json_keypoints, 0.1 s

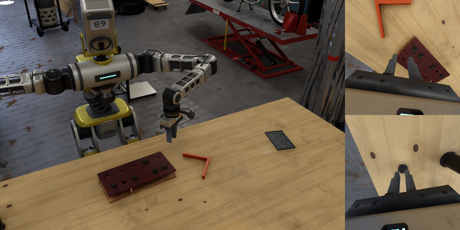R 256 -572 815, 0 0 -100, 100 10 0, 15. L 401 169 932, 0 0 -100, 53 -85 0, 29. Base. Camera 1405 -361 1794, -74 39 -55, 47 88 0
{"right": {"points": [256.1, -572.0, 934.7, 238.5, -573.6, 814.7, 273.4, -570.2, 814.6]}, "left": {"points": [400.1, 169.4, 1051.6, 413.5, 148.7, 931.6, 387.8, 190.2, 931.6]}, "base": [0.0, 0.0, 0.000]}

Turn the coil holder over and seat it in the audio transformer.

{"right": {"points": [255.9, -572.8, 923.2, 238.2, -574.8, 803.2, 273.2, -571.5, 803.2]}, "left": {"points": [400.2, 169.4, 1051.5, 413.5, 148.8, 931.5, 387.8, 190.3, 931.4]}, "base": [0.0, 0.1, 0.000]}
